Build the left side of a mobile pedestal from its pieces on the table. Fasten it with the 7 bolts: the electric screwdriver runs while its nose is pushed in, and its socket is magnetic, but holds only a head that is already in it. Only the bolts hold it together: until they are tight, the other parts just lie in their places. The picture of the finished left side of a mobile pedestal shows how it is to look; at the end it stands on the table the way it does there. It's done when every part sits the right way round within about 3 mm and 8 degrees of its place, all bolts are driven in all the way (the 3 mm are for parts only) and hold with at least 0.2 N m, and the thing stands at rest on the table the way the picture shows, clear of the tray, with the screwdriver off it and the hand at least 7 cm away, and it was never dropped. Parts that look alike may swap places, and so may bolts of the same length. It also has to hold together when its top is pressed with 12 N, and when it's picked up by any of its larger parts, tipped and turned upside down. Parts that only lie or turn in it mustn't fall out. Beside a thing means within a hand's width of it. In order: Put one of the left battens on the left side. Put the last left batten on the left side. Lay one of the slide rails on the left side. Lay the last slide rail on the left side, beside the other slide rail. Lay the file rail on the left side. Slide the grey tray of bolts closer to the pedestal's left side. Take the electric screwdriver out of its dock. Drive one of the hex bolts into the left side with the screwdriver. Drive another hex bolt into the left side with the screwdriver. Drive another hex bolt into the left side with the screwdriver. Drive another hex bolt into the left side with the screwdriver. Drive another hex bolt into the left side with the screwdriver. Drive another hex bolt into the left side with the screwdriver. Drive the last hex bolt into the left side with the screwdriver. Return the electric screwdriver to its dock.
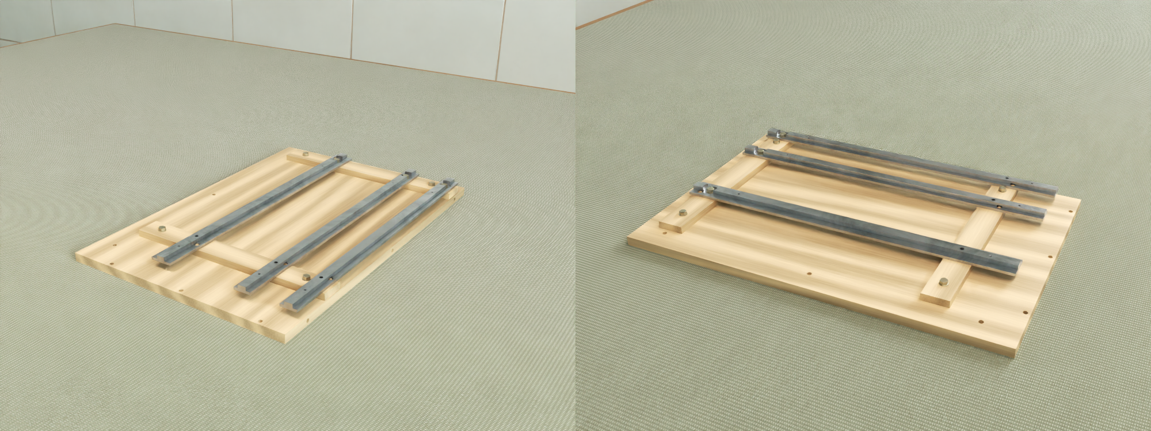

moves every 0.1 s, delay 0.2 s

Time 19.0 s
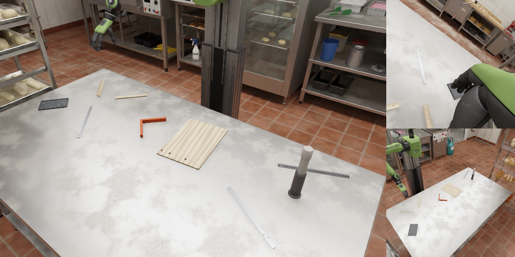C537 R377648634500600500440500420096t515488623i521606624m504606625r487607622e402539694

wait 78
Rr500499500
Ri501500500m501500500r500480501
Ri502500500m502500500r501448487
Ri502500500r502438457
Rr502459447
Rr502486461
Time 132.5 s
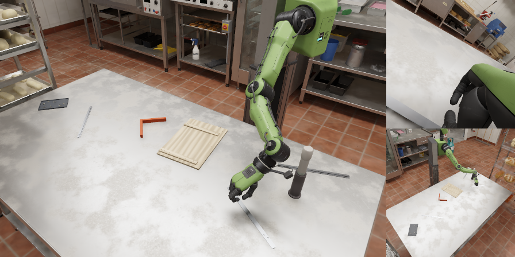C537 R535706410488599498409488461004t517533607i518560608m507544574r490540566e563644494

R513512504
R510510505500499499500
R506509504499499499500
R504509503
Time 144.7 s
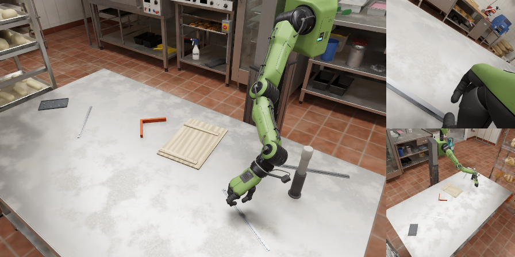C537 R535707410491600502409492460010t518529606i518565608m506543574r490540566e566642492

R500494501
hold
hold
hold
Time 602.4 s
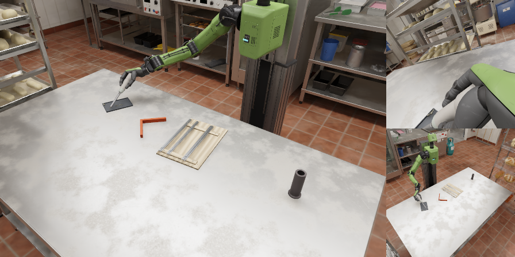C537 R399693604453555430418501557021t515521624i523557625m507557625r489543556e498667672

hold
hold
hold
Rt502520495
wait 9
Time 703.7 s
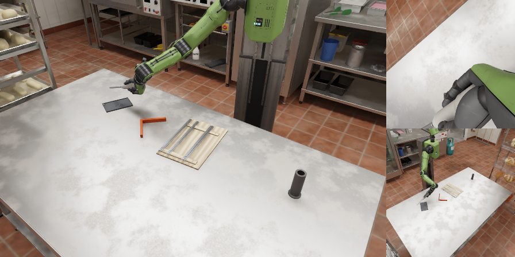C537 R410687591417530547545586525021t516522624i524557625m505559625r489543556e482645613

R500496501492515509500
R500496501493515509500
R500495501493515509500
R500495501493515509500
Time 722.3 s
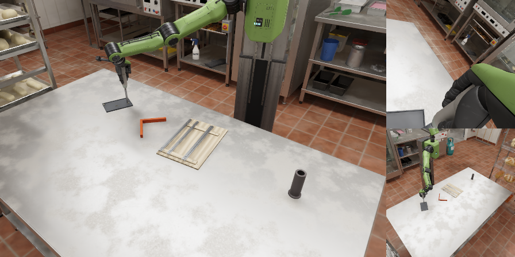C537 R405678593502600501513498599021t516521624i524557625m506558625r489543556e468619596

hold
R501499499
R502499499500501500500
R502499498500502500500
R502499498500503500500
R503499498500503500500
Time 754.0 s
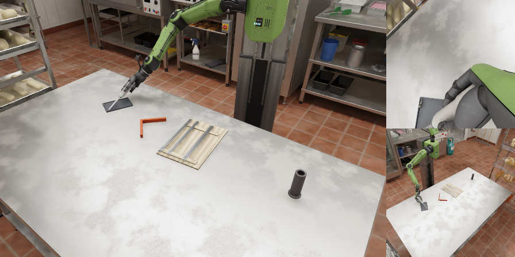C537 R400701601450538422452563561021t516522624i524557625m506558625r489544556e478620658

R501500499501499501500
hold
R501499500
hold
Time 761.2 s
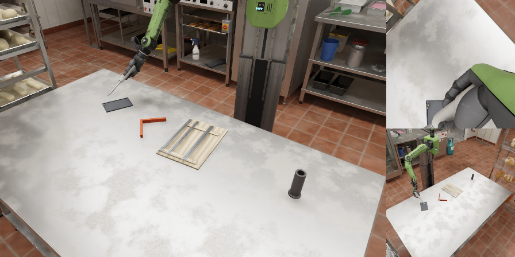C537 R403678608450540423473577558021t516522624i524557625m506559625r489544556e470582656

hold
hold
hold
hold
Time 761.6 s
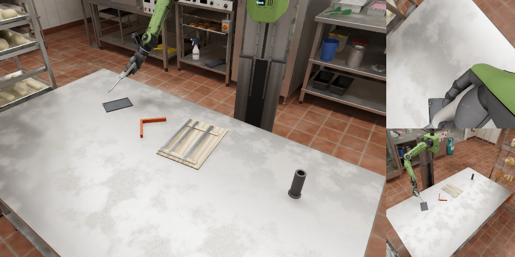C537 R403676609451539422472578557021t516522624i524557625m506559625r489544556e471582658

hold
hold
hold
B500500501
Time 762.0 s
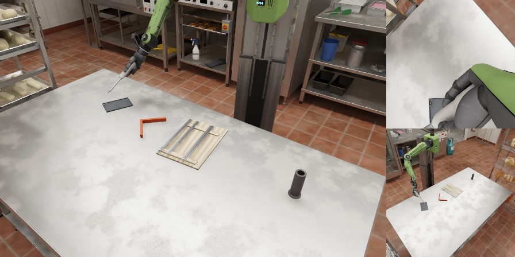C537 R403676609451539422472578557021t516522624i524557625m506559625r489544556e471582657

R501498496 B500500509
R503496488499498501500 B500500520
R505494480499496501500 B500500526
R505495484 B500500519
R501499499500500500500
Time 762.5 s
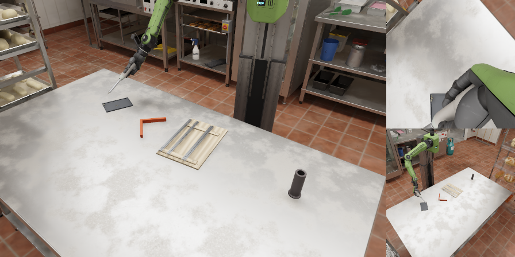C537 R405675599455538419468578554021t516522624i524557625m506559625r489544556e469582651

R496504515500503499500
R494504520500503499500
R496503513501502500500
R499500504501501500500
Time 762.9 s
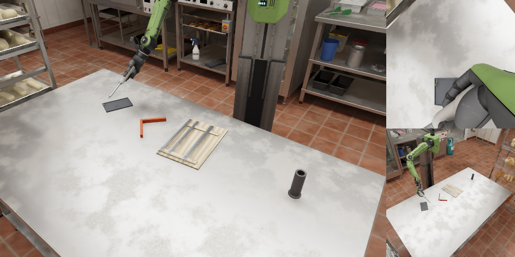C537 R405676596456538419468578554021t516522624i524557625m506559625r489544556e469582650

R501499499
hold
hold
hold
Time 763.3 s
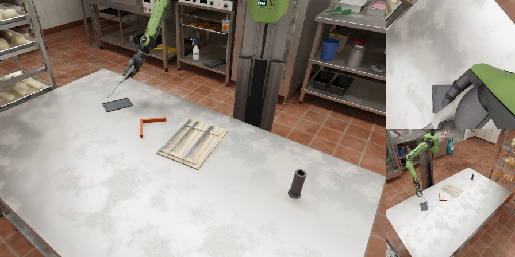C537 R404676598455539419469578555021t516522624i524557625m506559625r489544556e469581650

hold
hold
hold
hold
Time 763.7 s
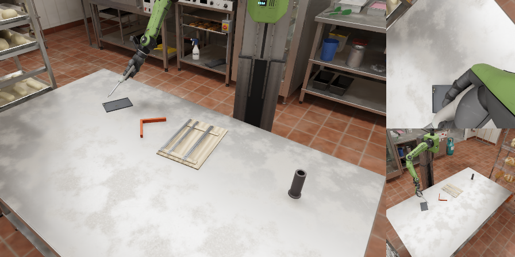C537 R404676598455539419469578555021t516522624i524557625m506559625r489544556e469581650

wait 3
Rm500490496
hold
R502499499499501500500
R504500498498502499500
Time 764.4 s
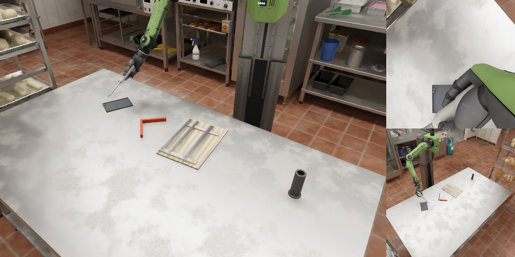C537 R404676598455539420469578555021t516522624i524557625m506559625r489544556e469581650

R505501497497503499500
R506501497497503499500
R507502496496504498500
R509502494495505497500
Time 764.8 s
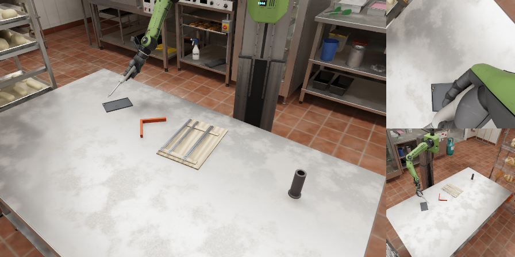C537 R406677597453537420472580553021t516522624i524557625m507559625r489544556e470582651

R512503493494506497500
R514504491492508496500
R518505489490510495500m499490495
R521505488489511493500
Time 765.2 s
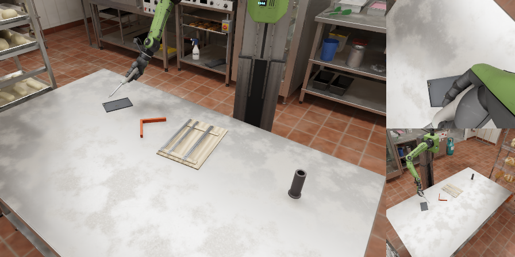C537 R410678594447532421481585548021t516522624i524557625m507559625r489544556e471585653

R522505487488512493500
R522505486487513493500
R523504485487513492500
R523504485487512492500
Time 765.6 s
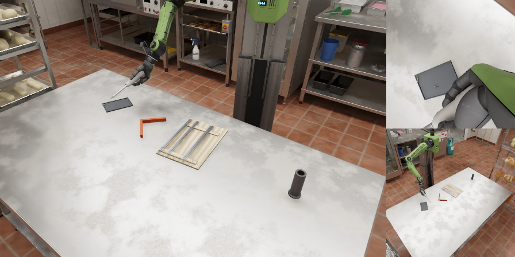C537 R418680589436525427497594535021t516522624i524557625m506559625r489544556e475591655

R523504485488512492500
R523503484488513492500
R523502484488513492500
R523502484488513491500
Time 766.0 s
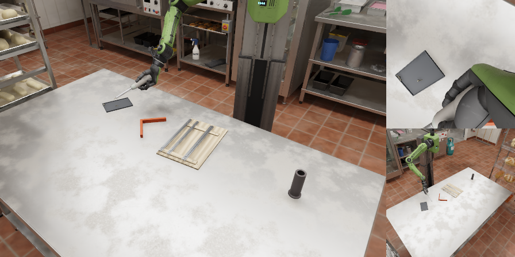C537 R427682583426521436513598517021t516522624i524557625m506559625r489544556e480599657

R523501484488512491500
R522500484489512491500
R522498484489513491500
R523497484489513491500
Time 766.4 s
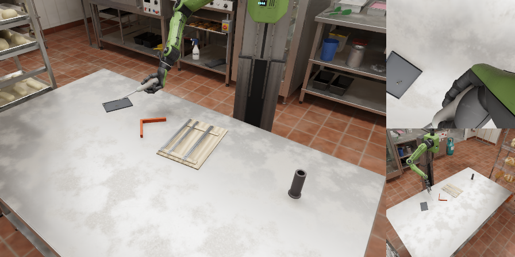C537 R436683577418520447526596496021t516522624i524557625m506559625r489544556e485606657

R524497484489513491500
R524498485489513490500
R524497485489513490500
R523497484489512490500
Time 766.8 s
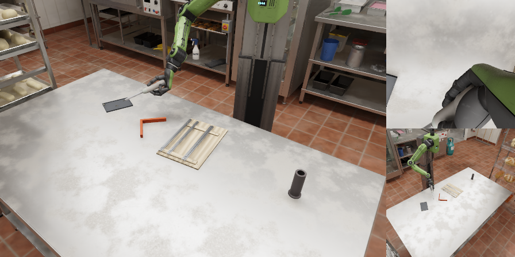C537 R445682571412524460536590475021t516522624i524557625m506559625r489544556e491614656

R523497483489512490500
R523496484490513490500
R523495484490513490500
R523495483490513490500
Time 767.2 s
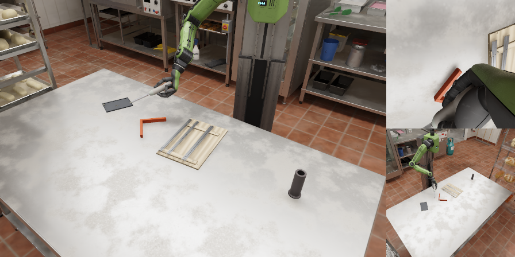C537 R455681564409532473542579454021t516522624i524557625m506559625r489544556e497622654

R523495484491513489500
R523494484491513489500
R523493483491513489500
R523494483491513489500
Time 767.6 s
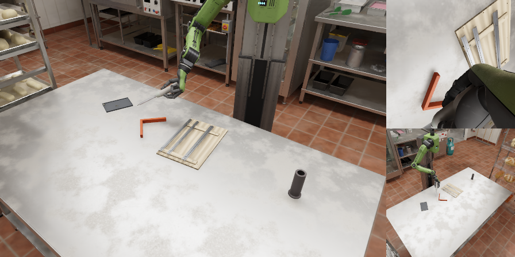C537 R464680558411543485542564436021t516522624i524557625m506559625r489544556e504629649

R522494482491513488500
R522494482491513488500
R523493483492512488500
R524493484493512488500
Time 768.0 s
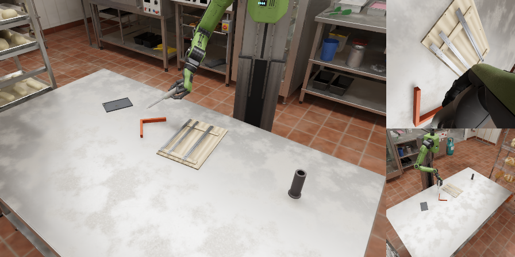C537 R473678551418557495538548421021t516522624i524557625m506559625r489544556e512636642

R524493483493513487500
R523493482492513487500
R523493482493512487500
R524492481493512487500
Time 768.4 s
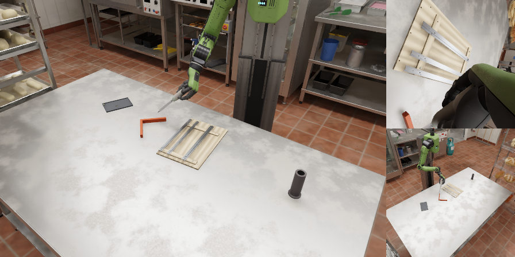C537 R483676544429571503529533410021t516522624i524557625m506559625r489544556e520642634

R525491481493512486500
R525491482494512486500
R525491482494512486500
R525492481494512486500
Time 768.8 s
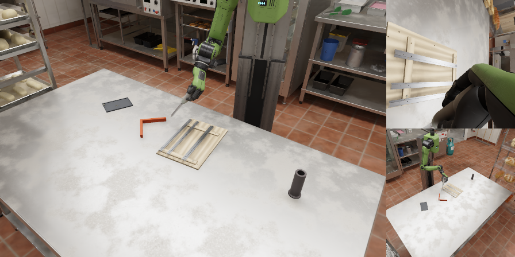C537 R494673536445583506518519403021t516522624i524557625m506559625r489544556e527645625

R526492481494511485500
R526492480494511485500
R526492480495511485500
R527494480495511485500
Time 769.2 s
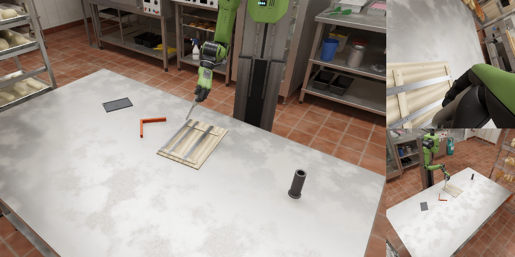C537 R505670528465594506504508400021t516522624i524557625m506559625r489544556e535647615

R526494481495510485500
R523494483496509487500
R518495486496508489500
R514496489497506492500
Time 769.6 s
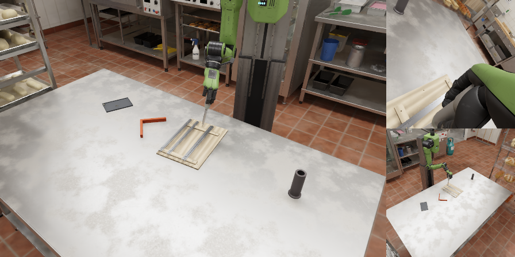C537 R516668520486599504490502401021t516522624i524557625m506559625r489544556e542647607

R510498492498504494500
R507499494499503496500
R506502496499502497500t499518496
R506504497499502497500
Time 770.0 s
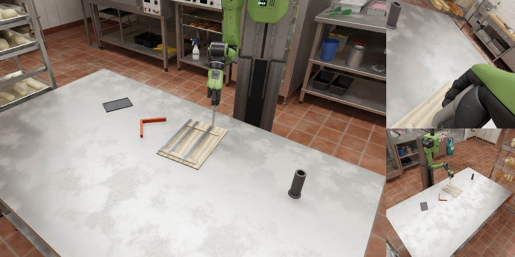C537 R521668516496600501483500401021t516522624i524557625m506559625r489544556e545647604

R505505498
hold
R500500500500500500500
hold
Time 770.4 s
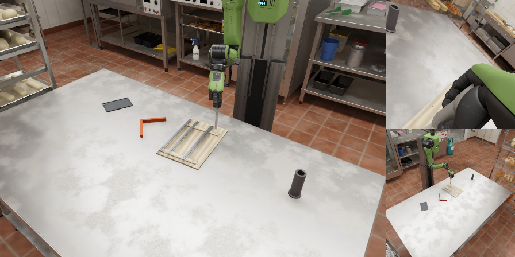C537 R523670515499600500481500402021t516522624i524557625m506559625r489544556e547647604

hold
hold
hold
hold
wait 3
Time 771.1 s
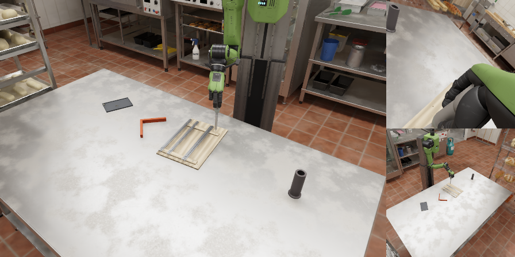C537 R523670515499600500481500402021t516522624i524557625m506559625r489544556e547647604

hold
R500502501500501500500
R499504501
R499505501
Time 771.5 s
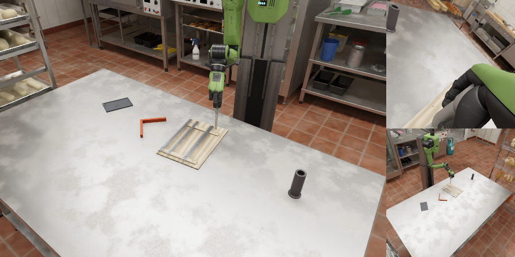C537 R523670515499600500481500402021t516522624i524557625m506559625r489544556e547647605

R500503501
hold
R501501500
R500501500
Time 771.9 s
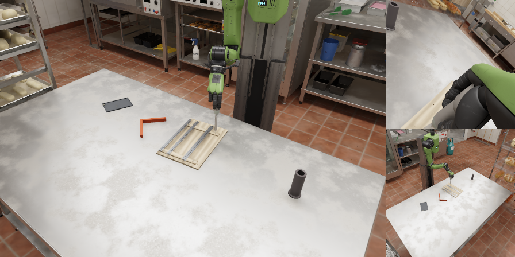C537 R523672516499600500480500402021t516522624i524557625m506559625r489544556e547647606

R500502501
R500501501499501500500t500519496
Rt500519495
R500500500500500500500
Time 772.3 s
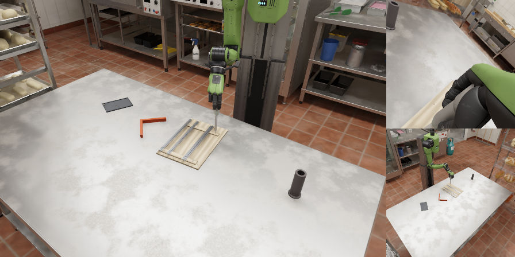C537 R523673516499600500480500402021t516522624i524557625m506559625r489544556e547647606

hold
hold
hold
hold
